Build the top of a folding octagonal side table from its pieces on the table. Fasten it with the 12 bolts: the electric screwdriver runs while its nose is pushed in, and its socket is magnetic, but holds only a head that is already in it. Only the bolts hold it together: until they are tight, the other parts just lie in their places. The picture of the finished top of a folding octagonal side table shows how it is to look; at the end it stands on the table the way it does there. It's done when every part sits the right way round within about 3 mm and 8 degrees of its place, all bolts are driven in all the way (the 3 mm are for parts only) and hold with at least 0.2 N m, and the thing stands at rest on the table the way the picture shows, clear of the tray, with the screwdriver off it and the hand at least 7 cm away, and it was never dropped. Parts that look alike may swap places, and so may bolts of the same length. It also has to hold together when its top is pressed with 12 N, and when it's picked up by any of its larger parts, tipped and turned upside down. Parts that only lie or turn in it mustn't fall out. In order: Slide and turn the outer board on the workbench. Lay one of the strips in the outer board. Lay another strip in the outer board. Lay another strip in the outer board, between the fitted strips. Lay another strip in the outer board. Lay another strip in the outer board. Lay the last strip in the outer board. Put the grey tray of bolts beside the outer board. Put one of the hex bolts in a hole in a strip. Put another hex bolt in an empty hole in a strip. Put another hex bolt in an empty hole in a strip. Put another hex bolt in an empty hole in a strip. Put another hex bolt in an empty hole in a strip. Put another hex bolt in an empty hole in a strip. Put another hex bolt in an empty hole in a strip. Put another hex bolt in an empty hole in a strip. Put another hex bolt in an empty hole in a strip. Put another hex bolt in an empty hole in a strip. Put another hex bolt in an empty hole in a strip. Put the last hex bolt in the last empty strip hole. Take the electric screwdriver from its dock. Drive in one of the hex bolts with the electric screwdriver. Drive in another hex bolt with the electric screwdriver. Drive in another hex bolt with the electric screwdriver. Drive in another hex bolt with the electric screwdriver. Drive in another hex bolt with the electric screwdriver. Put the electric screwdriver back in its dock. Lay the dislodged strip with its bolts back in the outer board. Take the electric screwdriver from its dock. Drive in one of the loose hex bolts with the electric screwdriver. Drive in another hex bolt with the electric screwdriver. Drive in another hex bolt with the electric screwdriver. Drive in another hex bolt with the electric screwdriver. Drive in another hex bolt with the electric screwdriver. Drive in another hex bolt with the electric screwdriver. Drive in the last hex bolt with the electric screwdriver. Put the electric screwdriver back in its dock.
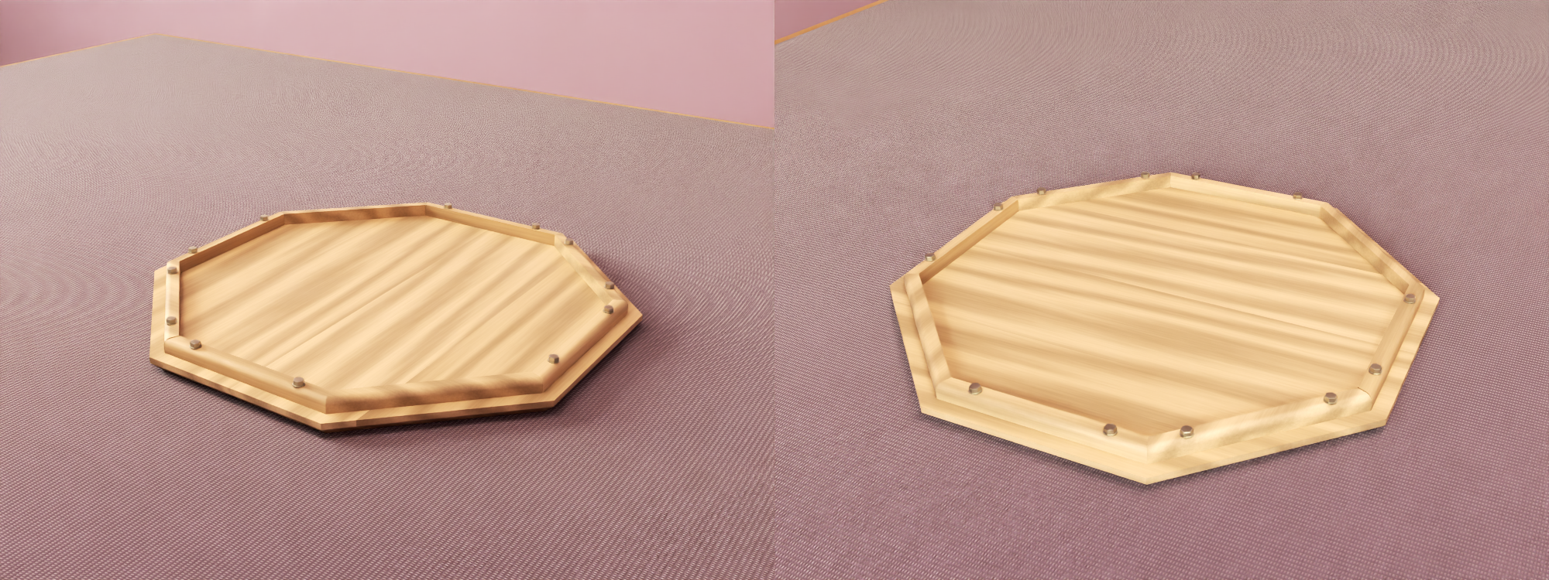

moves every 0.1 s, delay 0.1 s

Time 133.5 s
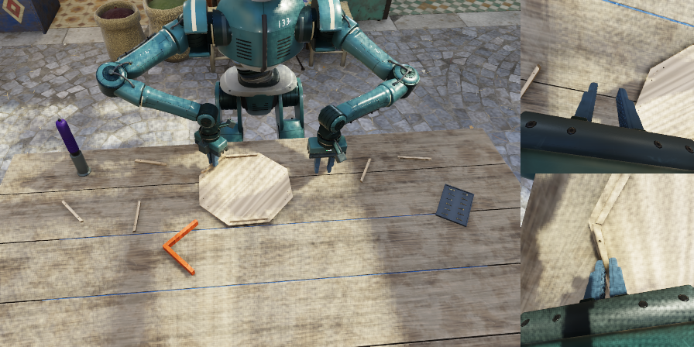C548 R460760497500600500579500439007e389678506 L551740472499600500400499492030e611685516

R501505500
R500504500
R500503500
R500502499
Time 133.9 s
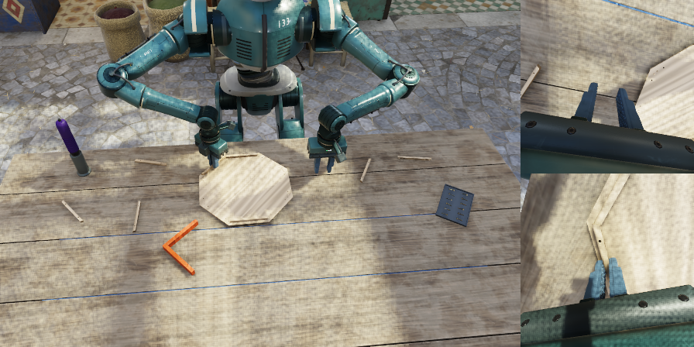C548 R460762496500600500579500439007e390679506 L551740472499600500400499492030e611685516

hold
R501501499
R501501499
R501501499
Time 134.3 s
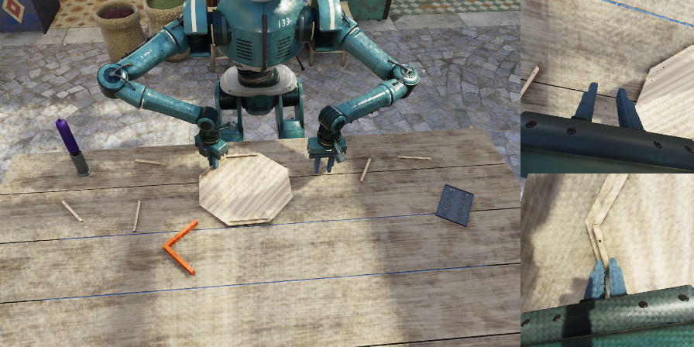C548 R461762496500600500579500439007e390679506 L551740472499600500400499492030e611685516

hold
R500501500
R500502500
R500503500
